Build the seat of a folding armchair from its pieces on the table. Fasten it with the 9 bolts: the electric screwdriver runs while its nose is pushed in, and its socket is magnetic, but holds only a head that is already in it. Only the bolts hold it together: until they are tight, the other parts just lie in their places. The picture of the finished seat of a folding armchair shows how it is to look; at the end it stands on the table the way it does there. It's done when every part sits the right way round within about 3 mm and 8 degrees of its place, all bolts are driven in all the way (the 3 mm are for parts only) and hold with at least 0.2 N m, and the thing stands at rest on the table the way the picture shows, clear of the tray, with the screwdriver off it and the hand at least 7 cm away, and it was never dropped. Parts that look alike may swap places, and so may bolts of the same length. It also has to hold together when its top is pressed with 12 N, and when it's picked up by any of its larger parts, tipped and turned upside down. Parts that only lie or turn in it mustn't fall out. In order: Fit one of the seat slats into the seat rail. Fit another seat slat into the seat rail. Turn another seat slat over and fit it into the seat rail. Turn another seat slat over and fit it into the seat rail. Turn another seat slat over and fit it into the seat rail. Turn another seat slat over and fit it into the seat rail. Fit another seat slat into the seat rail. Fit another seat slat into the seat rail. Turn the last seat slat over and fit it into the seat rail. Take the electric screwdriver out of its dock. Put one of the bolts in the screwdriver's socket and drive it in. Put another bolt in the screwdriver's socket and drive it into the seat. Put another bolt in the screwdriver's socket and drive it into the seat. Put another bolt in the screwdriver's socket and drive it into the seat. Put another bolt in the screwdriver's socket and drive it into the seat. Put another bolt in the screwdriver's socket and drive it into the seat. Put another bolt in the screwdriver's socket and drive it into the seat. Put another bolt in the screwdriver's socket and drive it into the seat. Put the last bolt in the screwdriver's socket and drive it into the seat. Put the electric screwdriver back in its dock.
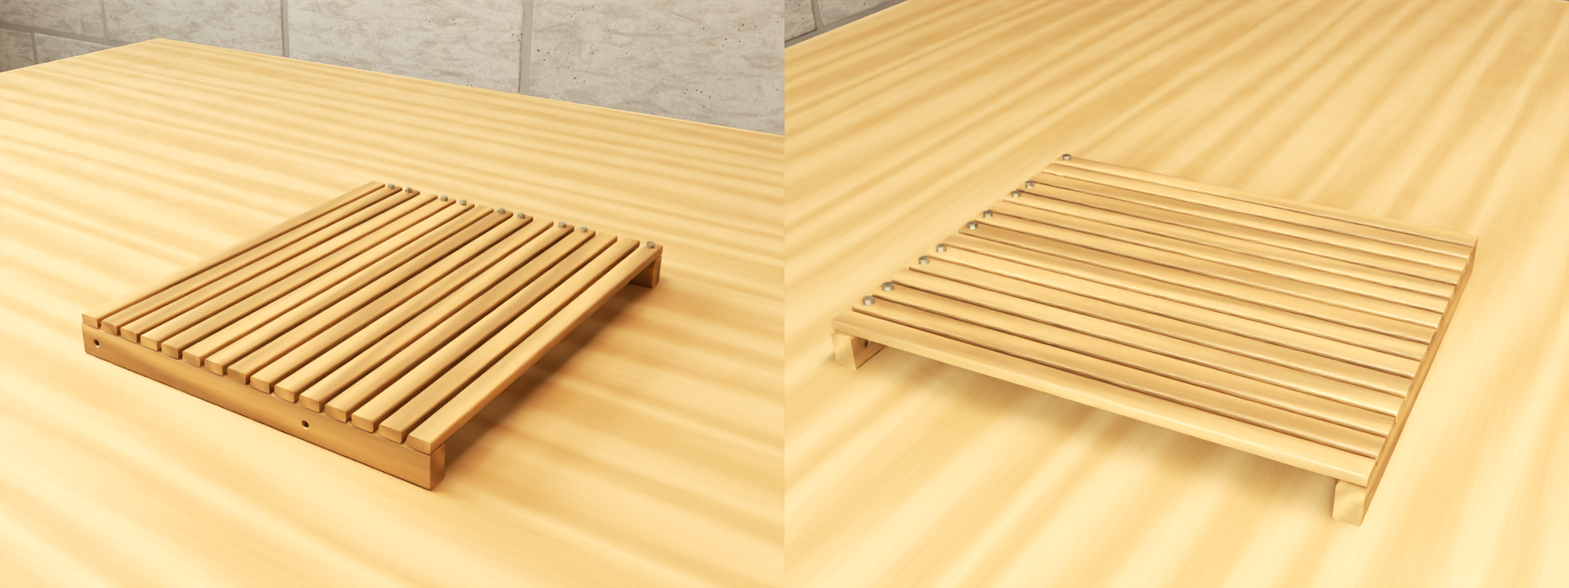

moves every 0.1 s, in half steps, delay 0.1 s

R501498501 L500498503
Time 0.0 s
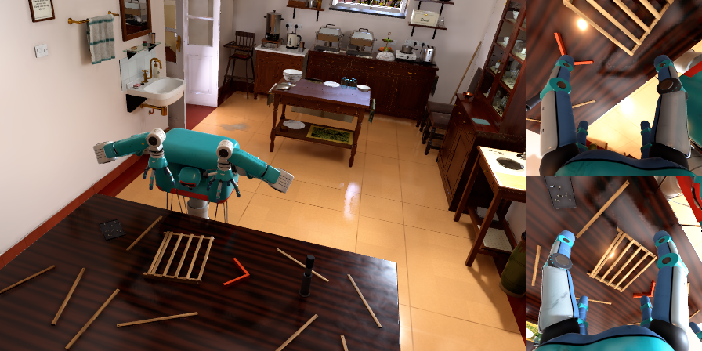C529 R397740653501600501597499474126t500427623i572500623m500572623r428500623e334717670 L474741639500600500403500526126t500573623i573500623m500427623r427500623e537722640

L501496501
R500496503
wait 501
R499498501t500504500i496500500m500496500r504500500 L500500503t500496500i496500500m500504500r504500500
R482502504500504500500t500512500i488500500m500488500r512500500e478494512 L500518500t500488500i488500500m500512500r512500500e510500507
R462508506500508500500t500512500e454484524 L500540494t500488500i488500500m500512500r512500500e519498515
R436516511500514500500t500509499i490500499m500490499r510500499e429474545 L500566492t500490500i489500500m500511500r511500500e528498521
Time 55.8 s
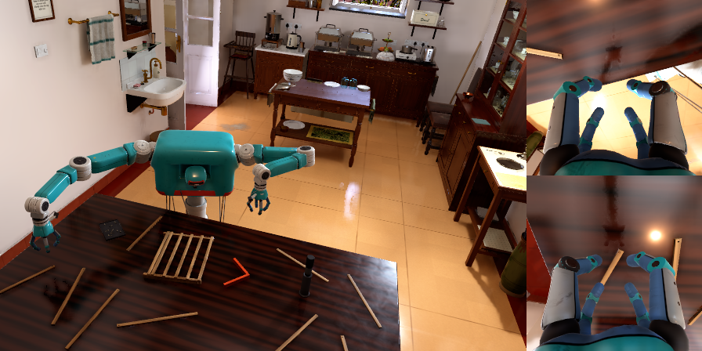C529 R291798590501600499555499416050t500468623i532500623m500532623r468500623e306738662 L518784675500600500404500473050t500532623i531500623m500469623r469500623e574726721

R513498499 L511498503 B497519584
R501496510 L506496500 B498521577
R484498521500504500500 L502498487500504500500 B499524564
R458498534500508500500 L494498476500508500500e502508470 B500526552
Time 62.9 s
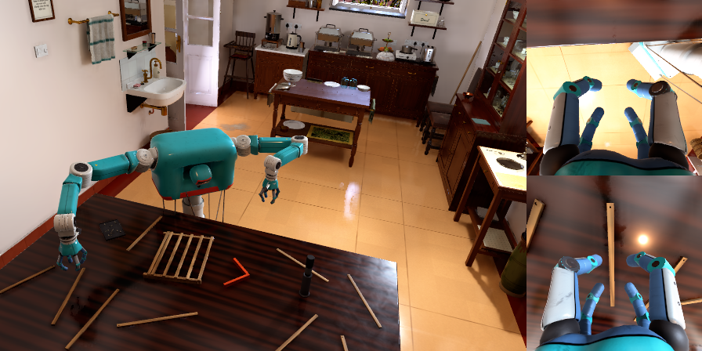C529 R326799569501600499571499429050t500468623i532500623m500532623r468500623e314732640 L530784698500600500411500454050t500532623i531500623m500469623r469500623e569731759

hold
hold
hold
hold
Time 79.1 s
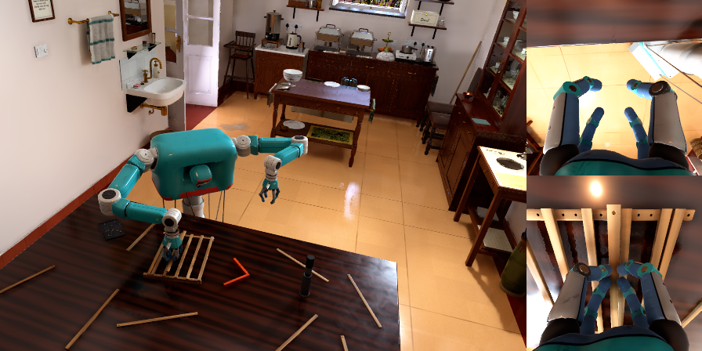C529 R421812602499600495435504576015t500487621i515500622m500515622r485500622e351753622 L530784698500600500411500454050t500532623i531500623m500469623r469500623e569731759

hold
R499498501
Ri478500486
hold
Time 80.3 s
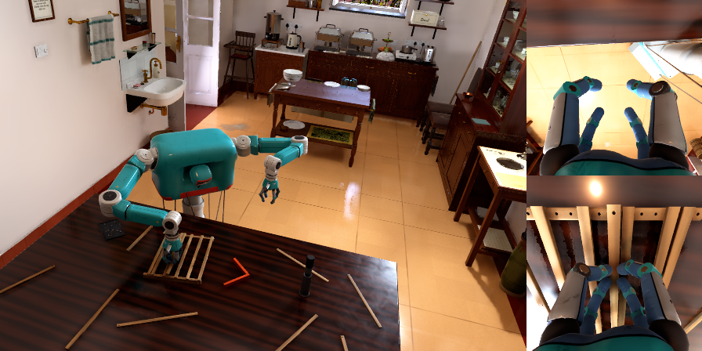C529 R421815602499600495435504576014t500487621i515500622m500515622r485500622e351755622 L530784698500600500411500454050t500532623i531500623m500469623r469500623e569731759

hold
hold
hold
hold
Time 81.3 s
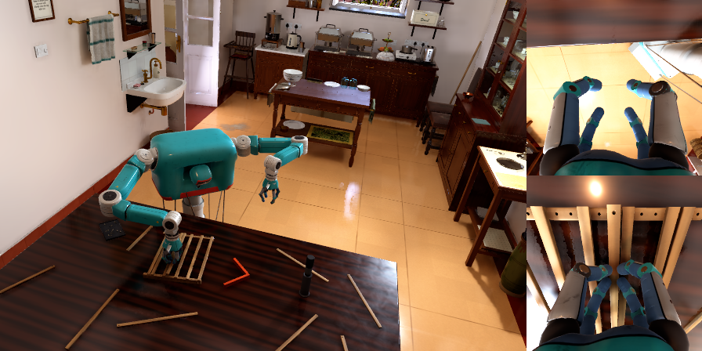C529 R421815602499600495435504576015t500487621i515500622m500515622r485500622e351755622 L530784698500600500411500454050t500532623i531500623m500469623r469500623e569731759

hold
hold
hold
hold
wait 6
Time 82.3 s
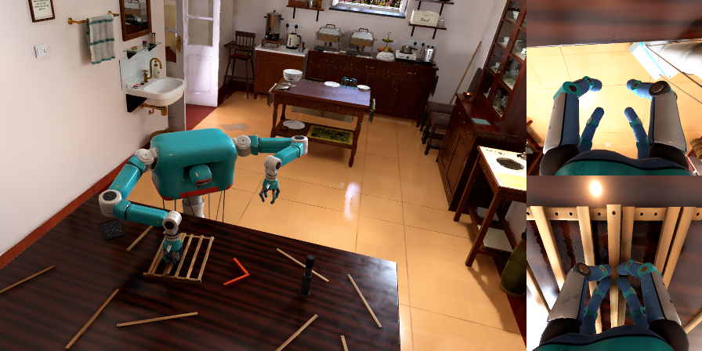C529 R421815602499600495435504576015t500487621i515500622m500515622r485500622e351755622 L530784698500600500411500454050t500532623i531500623m500469623r469500623e569731759

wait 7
R500496500
R501496499
R503498500
hold
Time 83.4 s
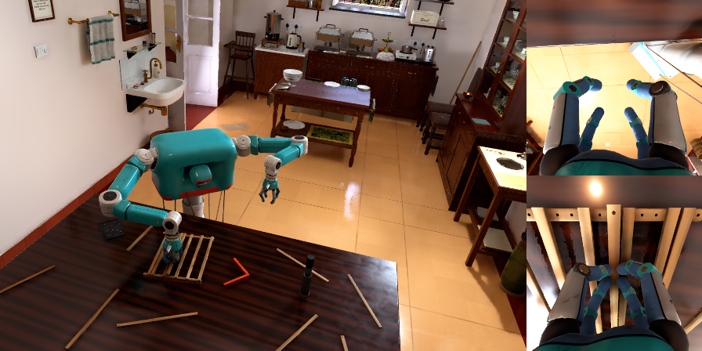C529 R421815601499600495435504576015t500487621i515500622m500515622r485500622e352755622 L530784698500600500411500454050t500532623i531500623m500469623r469500623e569731759

R498498504
R497496506
R500496506
R503498503
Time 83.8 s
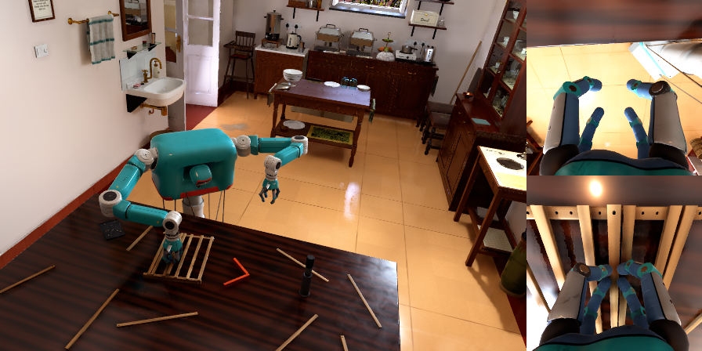C529 R421815602499600495435504576014t500487621i515500622m500515622r485500622e352755622 L530784698500600500411500454050t500532623i531500623m500469623r469500623e569731759

hold
R501498499
R501498499
R500498497
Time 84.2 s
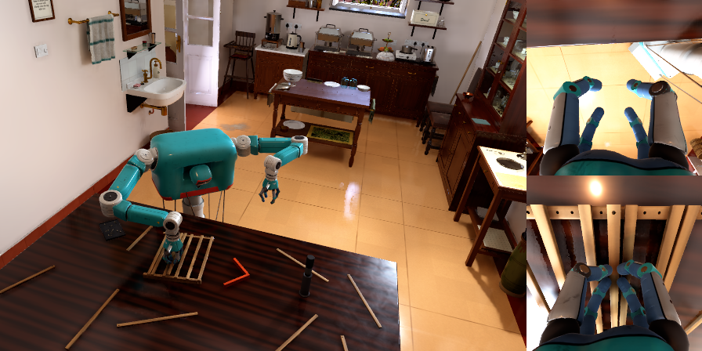C529 R422815602499600495435503576015t500487621i515500622m500515622r485500622e352755622 L530784698500600500411500454050t500532623i531500623m500469623r469500623e569731759

R496498498
R496498501
R494498503
hold
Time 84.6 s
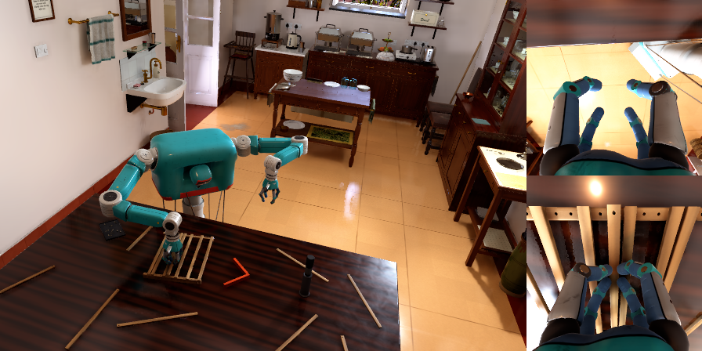C529 R421816602499600495435503576014t500487621i515500622m500515622r485500622e352755622 L530784698500600500411500454050t500532623i531500623m500469623r469500623e569731759

R496496504
hold
hold
hold
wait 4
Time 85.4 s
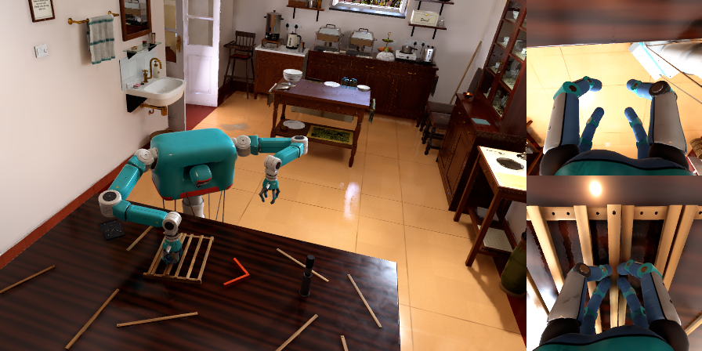C529 R421816602499600495436503577014t500487621i515500622m500515622r485500622e351755622 L530784698500600500411500454050t500532623i531500623m500469623r469500623e569731759

hold
hold
hold
hold
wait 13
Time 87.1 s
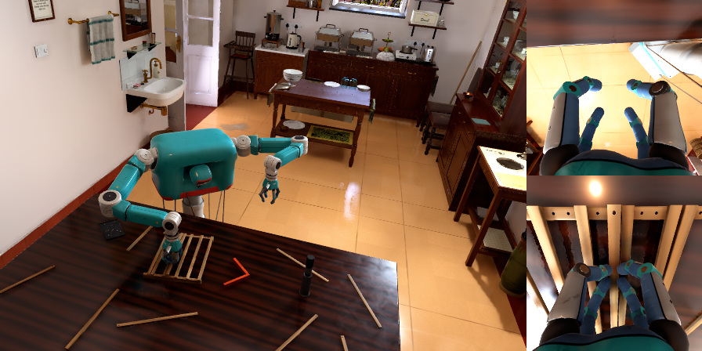C529 R421816602499600495436503577014t500487621i515500622m500515622r485500622e351755622 L530784698500600500411500454050t500532623i531500623m500469623r469500623e569731759

hold
hold
hold
hold
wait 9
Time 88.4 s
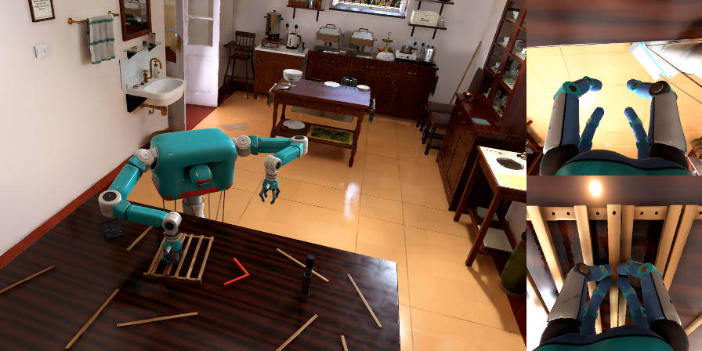C529 R421816602499600495436503577014t500487621i515500622m500515622r485500622e351755622 L530784698500600500411500454050t500532623i531500623m500469623r469500623e569731759

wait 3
R501498501
Rt500511494i481500489m500481489r520500489
Rt500503498i491500496m500491496r509500496
Rt500494501i503500500m500503500r497500500
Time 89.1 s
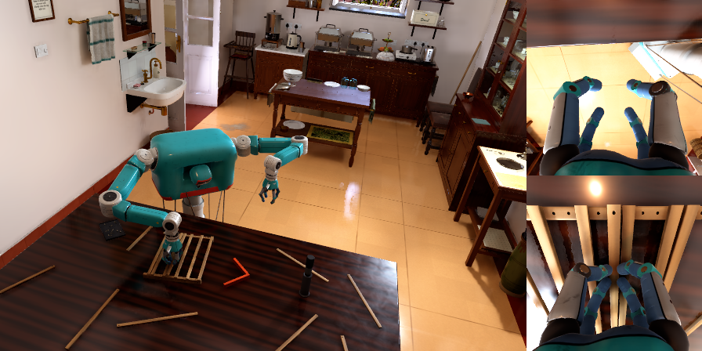C529 R421816602499600495436503576015t500487621i515500622m500515622r485500622e351756622 L530784698500600500411500454050t500532623i531500623m500469623r469500623e569731759

Rt500492502i506500501m500506501r494500501
Rt500492502i507500501m500507501r494500501
Rt500496501
Rt500496500i505500501m500505501r495500501
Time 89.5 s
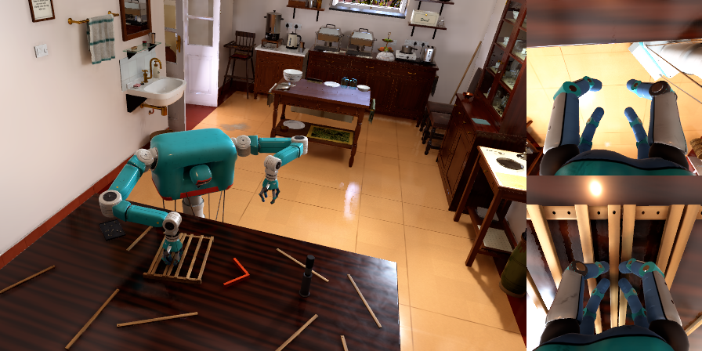C529 R421816602499600495435503576026t500480623i519500622m500519622r481500622e351756622 L530784698500600500411500454050t500532623i531500623m500469623r469500623e569731759

R499492501
R500478500504500499500r498500500
R500460500511500497500m500501500e504476496
R500454500516500499500
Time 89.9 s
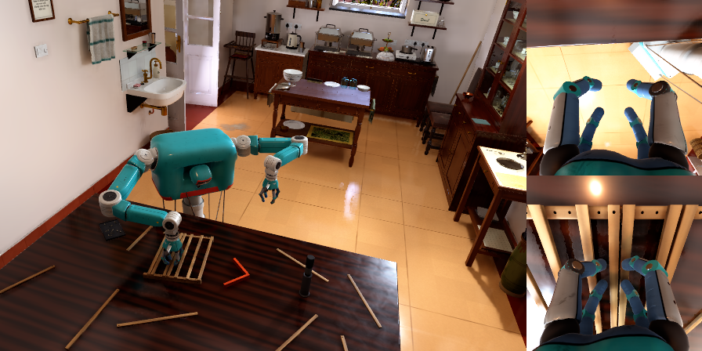C529 R421814602499600496435503576034t500476623i523500623m500523623r476500623e351755622 L530784698500600500411500454050t500532623i531500623m500469623r469500623e569731759

R500456500516500499500
R499472501511500500500
R499484501
hold
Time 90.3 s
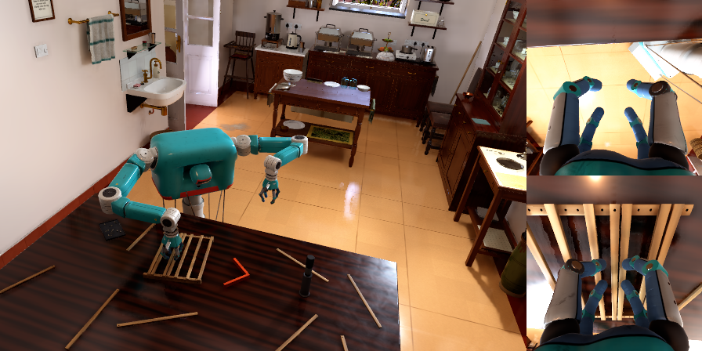C529 R421806602500600506435495576034t500476623i524500623m500524623r477500623e352750621 L530784698500600500411500454050t500532623i531500623m500469623r469500623e569731759

hold
hold
hold
hold
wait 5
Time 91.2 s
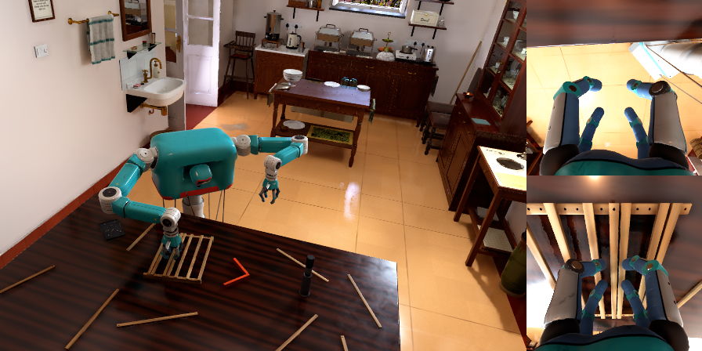C529 R421806602500600506435495576034t500476623i524500623m500524623r477500623e352750621 L530784698500600500411500454050t500532623i531500623m500469623r469500623e569731759

hold
hold
hold
hold
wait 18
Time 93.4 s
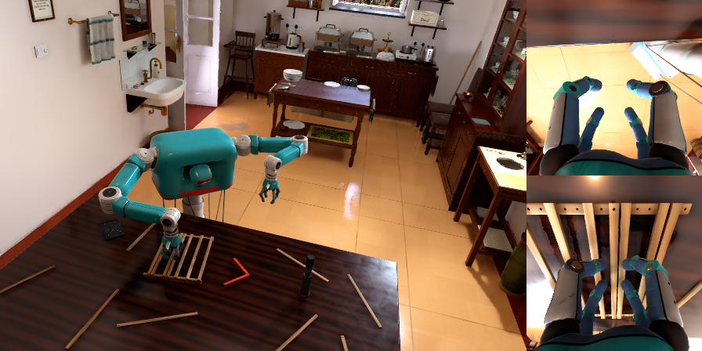C529 R421806602500600506435495576034t500476623i524500623m500524623r477500623e352750621 L530784698500600500411500454050t500532623i531500623m500469623r469500623e569731759

hold
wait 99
Rt500499500i501500500m500501500r499500500
R489496497500510500500t500492500i508500500m500508500r492500500
R473496492499528501500
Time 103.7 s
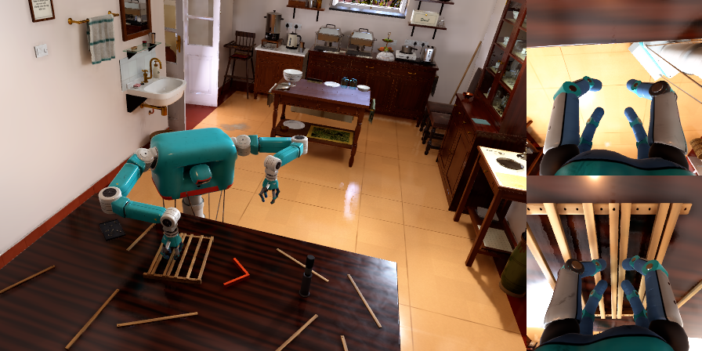C529 R421806602500600506435495576035t500476623i524500623m500524623r476500623e352750621 L530784698500600500411500454050t500532623i531500623m500469623r469500623e569731759

R451494486499550501500
R430492478498570504500
R419490475498580504500
R416488475498586504500
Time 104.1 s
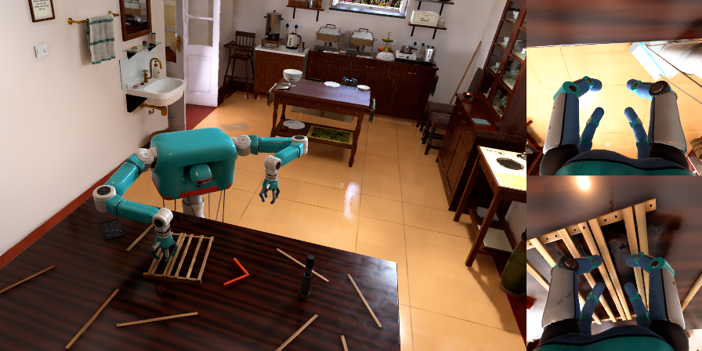C529 R411806599500600506466495594050t500468623i531500623m500531623r469500623e344749623 L530784698500600500411500454050t500532623i531500623m500469623r469500623e569731759

R414488474498588504500
R414490474498588504500
R416490472498588504500
R415488471498588504500e454474524
